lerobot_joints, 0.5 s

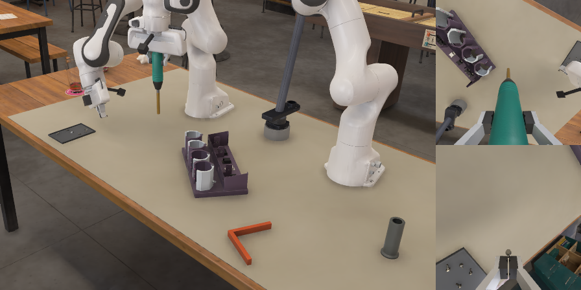R joints -15 14 0 141 50 40 -42, 504 -435 92, 9 48 -87, 27 83 49, 2. L joints -81 -32 125 86 27 76 63, 431 -199 345, 0 0 -100, 38 -93 0, 36. Camera 1479 1068 888, -65 -61 -46, -70 72 4
{"right_j1.pos": -15.4, "right_j2.pos": 14.4, "right_j3.pos": -0.3, "right_j4.pos": 140.8, "right_j5.pos": 50.3, "right_j6.pos": 39.8, "right_j7.pos": -42.4, "right_grip.pos": 2, "left_j1.pos": -81.0, "left_j2.pos": -32.3, "left_j3.pos": 124.6, "left_j4.pos": 86.3, "left_j5.pos": 26.9, "left_j6.pos": 75.6, "left_j7.pos": 63.2, "left_grip.pos": 45}

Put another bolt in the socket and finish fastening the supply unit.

{"right_j1.pos": -18.3, "right_j2.pos": 13.9, "right_j3.pos": 0.7, "right_j4.pos": 144.2, "right_j5.pos": 66.8, "right_j6.pos": 57.8, "right_j7.pos": -19.4, "right_grip.pos": 0, "left_j1.pos": -81.0, "left_j2.pos": -32.2, "left_j3.pos": 124.6, "left_j4.pos": 86.2, "left_j5.pos": 26.9, "left_j6.pos": 75.7, "left_j7.pos": 63.3, "left_grip.pos": 33}
